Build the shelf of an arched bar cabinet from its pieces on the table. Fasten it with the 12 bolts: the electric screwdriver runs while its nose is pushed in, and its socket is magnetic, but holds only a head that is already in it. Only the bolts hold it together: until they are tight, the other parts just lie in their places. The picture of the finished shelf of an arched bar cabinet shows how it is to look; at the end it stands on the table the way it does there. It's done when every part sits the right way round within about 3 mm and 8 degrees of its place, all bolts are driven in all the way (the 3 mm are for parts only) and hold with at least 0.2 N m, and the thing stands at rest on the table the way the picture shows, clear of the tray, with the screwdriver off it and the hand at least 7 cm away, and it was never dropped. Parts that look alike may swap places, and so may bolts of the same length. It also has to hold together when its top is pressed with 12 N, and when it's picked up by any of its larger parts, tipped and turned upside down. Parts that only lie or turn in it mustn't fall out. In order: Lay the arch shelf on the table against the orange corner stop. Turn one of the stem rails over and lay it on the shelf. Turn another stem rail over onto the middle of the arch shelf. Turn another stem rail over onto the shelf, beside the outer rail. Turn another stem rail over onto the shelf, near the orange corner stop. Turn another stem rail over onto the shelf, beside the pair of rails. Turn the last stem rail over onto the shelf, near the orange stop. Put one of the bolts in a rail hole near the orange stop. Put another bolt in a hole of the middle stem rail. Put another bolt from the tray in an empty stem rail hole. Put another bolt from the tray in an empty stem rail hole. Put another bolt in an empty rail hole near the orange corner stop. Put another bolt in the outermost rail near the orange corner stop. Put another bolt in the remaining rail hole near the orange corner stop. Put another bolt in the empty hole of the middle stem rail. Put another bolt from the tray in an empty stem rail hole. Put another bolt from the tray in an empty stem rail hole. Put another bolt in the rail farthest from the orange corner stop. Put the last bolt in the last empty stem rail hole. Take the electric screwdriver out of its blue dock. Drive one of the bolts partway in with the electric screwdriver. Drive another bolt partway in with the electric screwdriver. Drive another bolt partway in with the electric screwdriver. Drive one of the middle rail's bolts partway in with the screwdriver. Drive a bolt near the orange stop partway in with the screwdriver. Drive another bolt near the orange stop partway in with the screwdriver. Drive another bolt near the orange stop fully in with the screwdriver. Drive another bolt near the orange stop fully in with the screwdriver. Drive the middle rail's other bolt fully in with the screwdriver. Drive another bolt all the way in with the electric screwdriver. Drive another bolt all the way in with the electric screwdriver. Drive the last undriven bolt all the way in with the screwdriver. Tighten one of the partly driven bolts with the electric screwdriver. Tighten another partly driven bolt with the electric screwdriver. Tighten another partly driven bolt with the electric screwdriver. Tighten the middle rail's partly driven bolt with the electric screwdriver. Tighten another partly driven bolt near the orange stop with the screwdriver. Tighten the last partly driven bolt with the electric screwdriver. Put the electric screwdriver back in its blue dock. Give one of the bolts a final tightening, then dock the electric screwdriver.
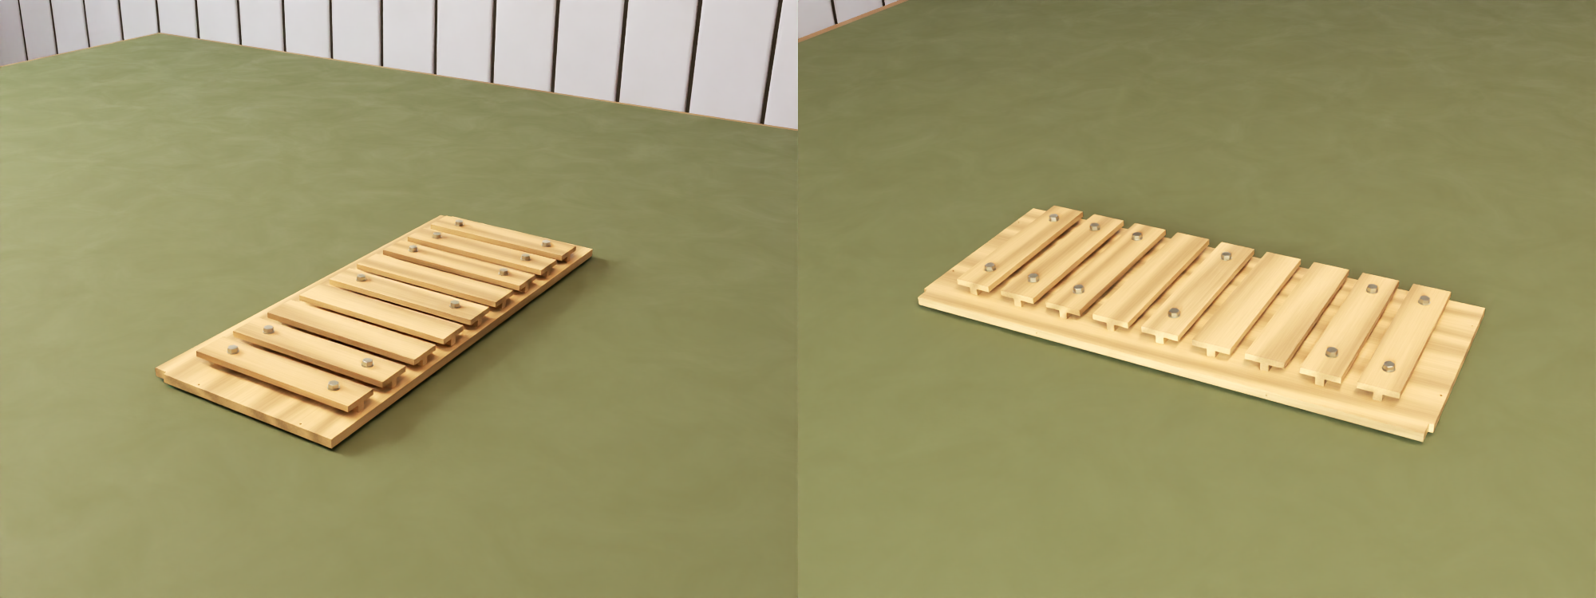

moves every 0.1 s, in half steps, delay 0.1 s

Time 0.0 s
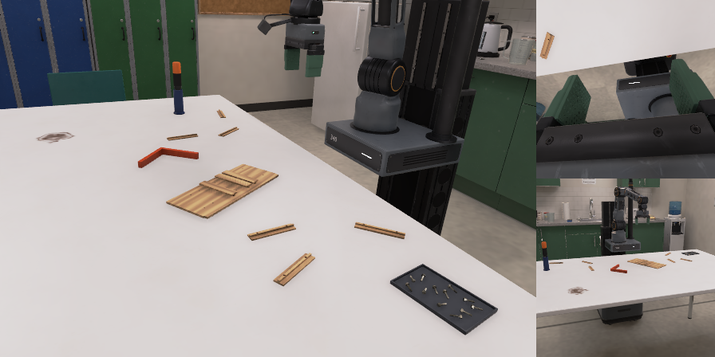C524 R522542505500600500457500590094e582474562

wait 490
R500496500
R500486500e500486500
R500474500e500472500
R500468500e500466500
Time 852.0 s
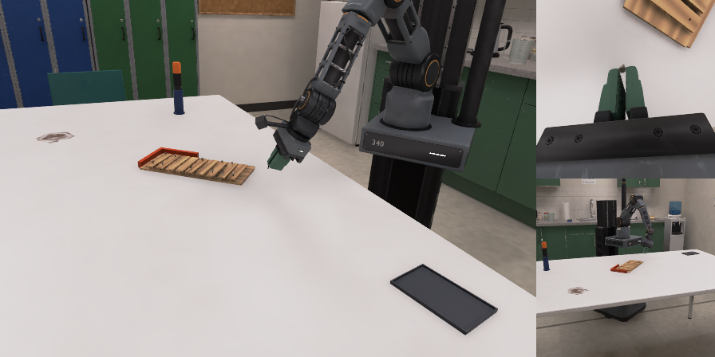C524 R505601500456588519479469593006e567491525

R456502553475558499500
R456500553475556499500
R458498553477556499500
R459498550479554500500
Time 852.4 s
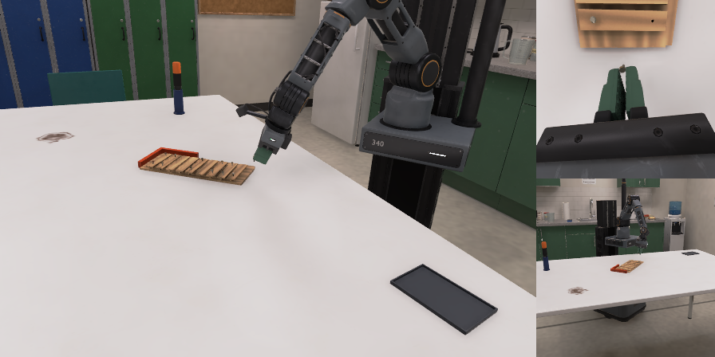C524 R495602512465592519521488597006e561492532

R465500542484544501500
R474500531485534500500
R485506519492520500500
R492512509496508501500
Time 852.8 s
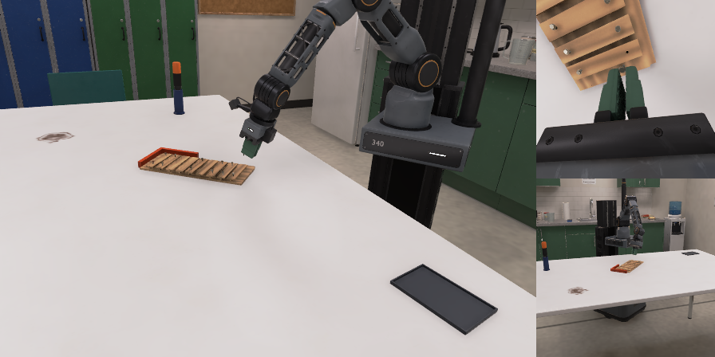C524 R488602520471594517550500587006e557494536

R499512502
R500504500
hold
hold
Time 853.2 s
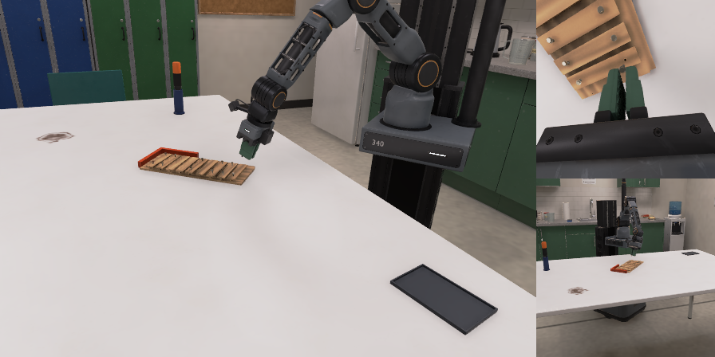C524 R488603520471594517551500586006e556495536

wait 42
R500502500
R500506500
R498508501
R498510501
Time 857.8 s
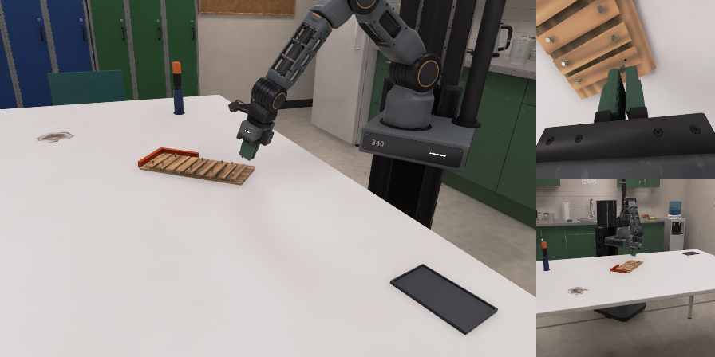C524 R488604521471594517551500586006e556496536

R500510500
R500510500
R500508500
R500508500
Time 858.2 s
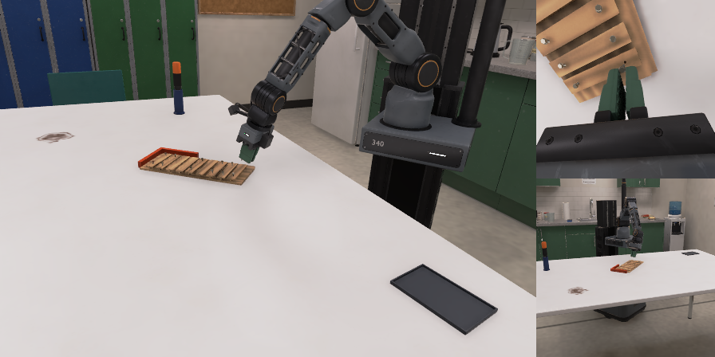C524 R488607521471594517551500586006e555497535

R500510500
R500510500
R500510500
R500510500
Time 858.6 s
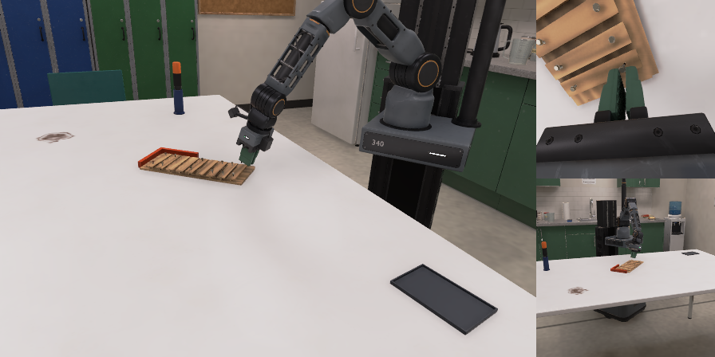C524 R488609521471594517551500586006e554498535

R500508500
R500506500
R500504500
R500504500
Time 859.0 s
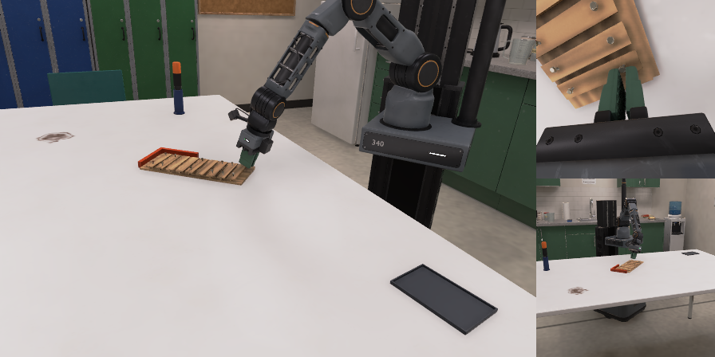C524 R488610521471594517551500586006e553499535

R500504500
R500504500
R500504500
R500504500499502498500
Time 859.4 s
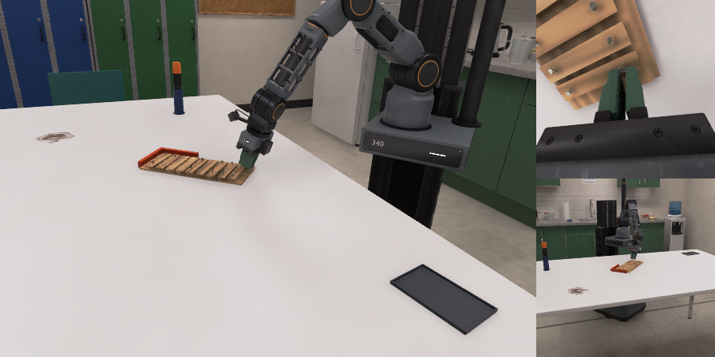C524 R487611521471594517551501586006e553499534

R502506499
R500500500500500500500
hold
hold
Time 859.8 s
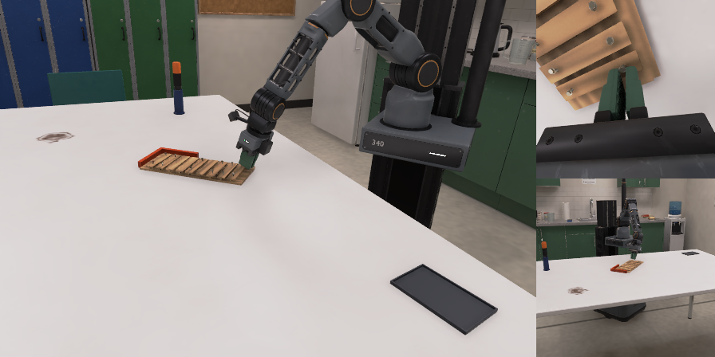C524 R487611521471594517552500586006e553499534

hold
hold
hold
hold
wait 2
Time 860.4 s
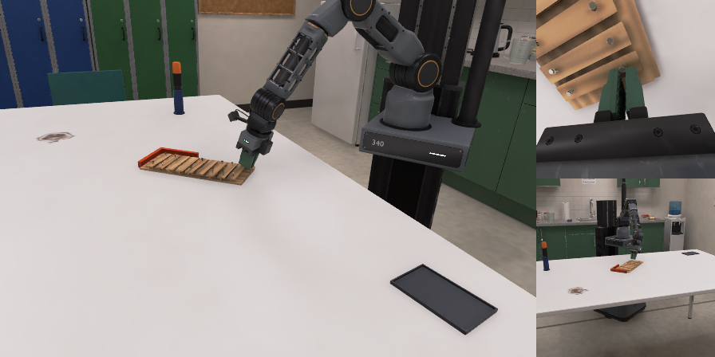C524 R487611521471594517552500586006e553500534

R501502502
hold
R502502501
hold
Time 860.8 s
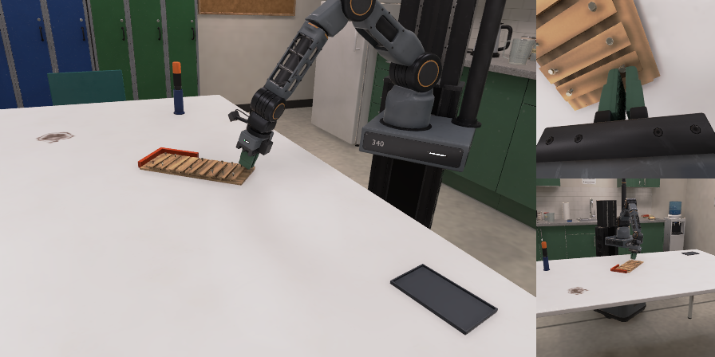C524 R488611521471594517552501586006e553499534

hold
hold
R498504501
R498504499
R497502497
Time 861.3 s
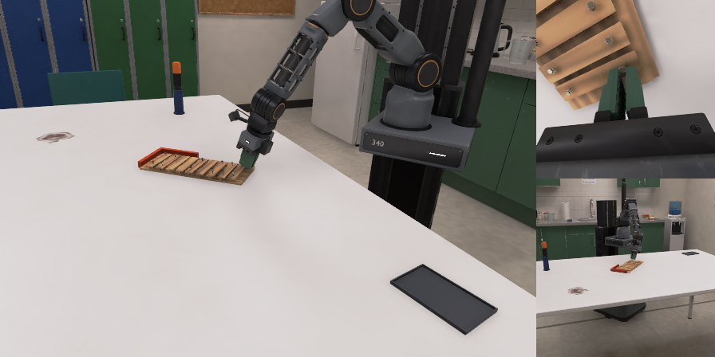C524 R488611521471594517552500586006e553500534

R499502496
R501502496
R503502497
R504502499
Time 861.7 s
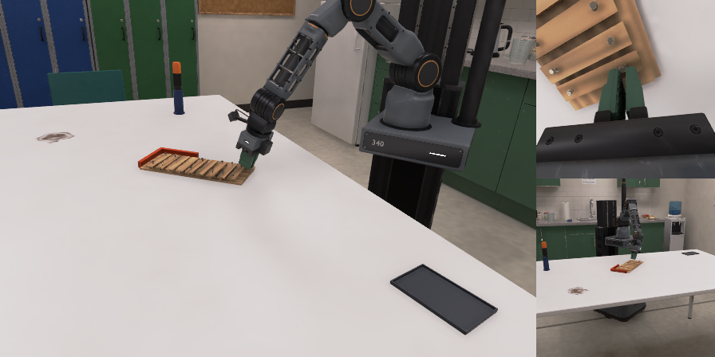C524 R487611520471594517552500586006e553500534

R504502501
R503502503
hold
R499502502
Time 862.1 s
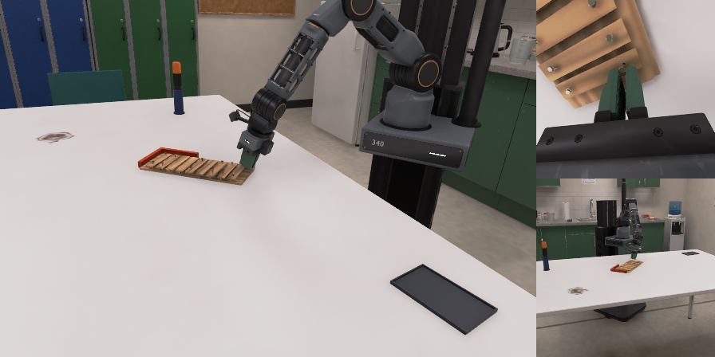C524 R488611520471594517552501586006e553499534

R496504501
R498506501
R499506498
R501504498
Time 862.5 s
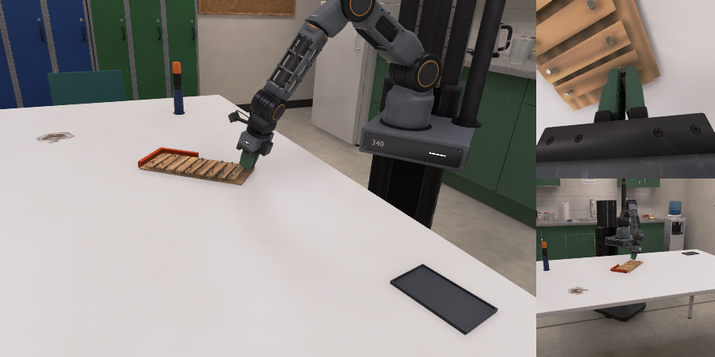C524 R488612521471594517552500586006e552500534

hold
hold
R500500500
hold
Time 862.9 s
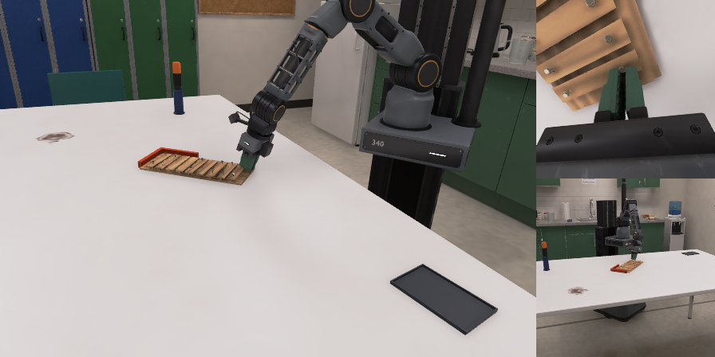C524 R488612520471594517552500586006e552500534

hold
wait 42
R500500500500500500514
R500500500500500500504
hold
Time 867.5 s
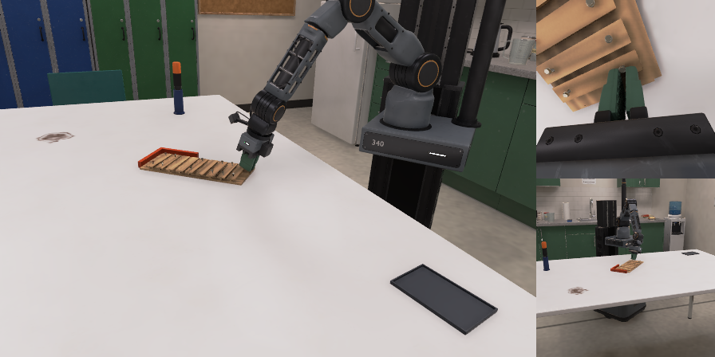C524 R488612520471594517552500586006e552500534

hold
hold
hold
hold
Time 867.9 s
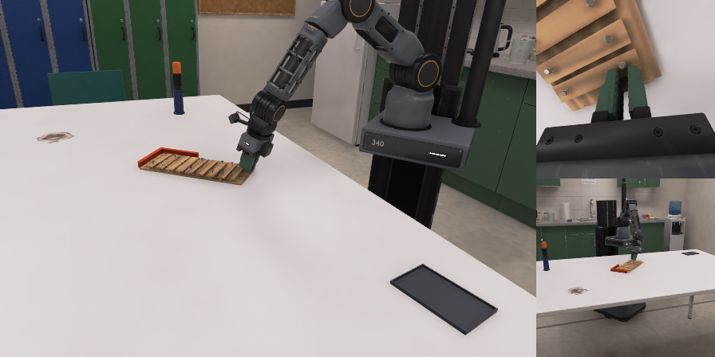C524 R488612520471594517552500586010e552500534

hold
R500498500
R500494500
R502488499
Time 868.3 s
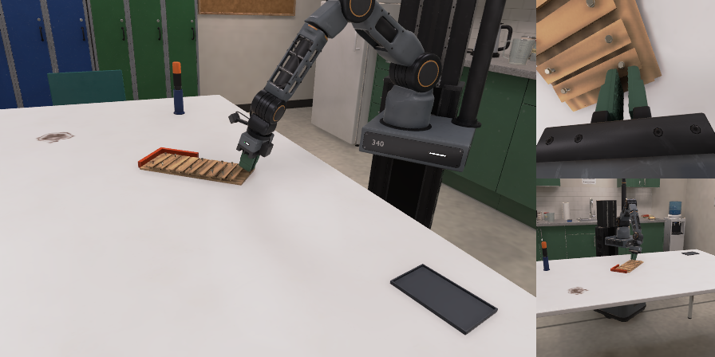C524 R488612520471594517552500586010e553500534

R500480500
R500476500
R500480500
R501486502
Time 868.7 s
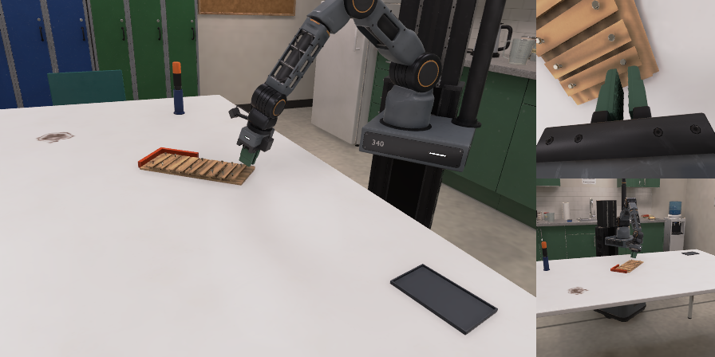C524 R488607520471594517552501586010e554497535

R498486507499498496500
R496478516496496495505
R496464526496494493500
R495452537495492489513
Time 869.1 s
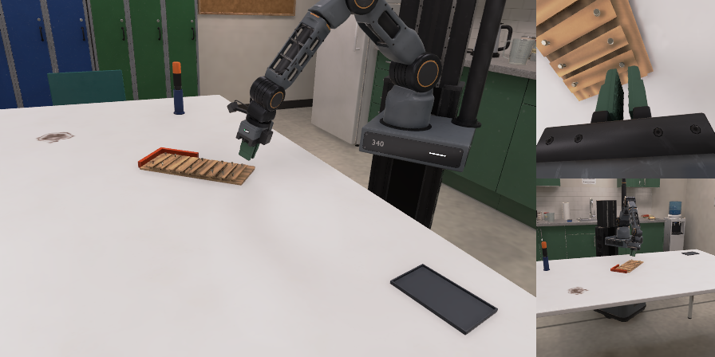C524 R487602524474595514549500587010e556494538

R494438548493490485500
R492430555491488484521
R492426557492486481500
R490426557492486481512
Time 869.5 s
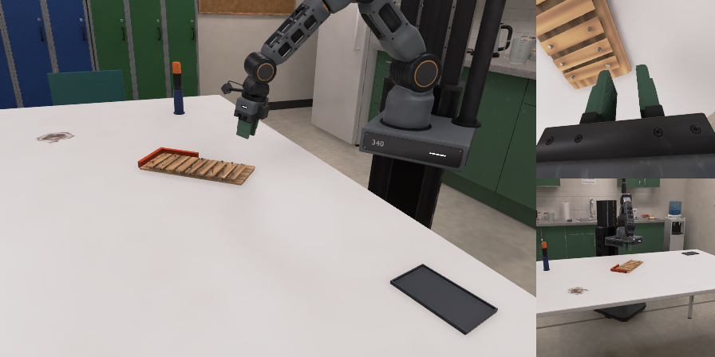C524 R486588535484599507541500591031e560487548

R490428555492486481500
R492430557494486481508
R492428557495486483500
R493428559495488483500
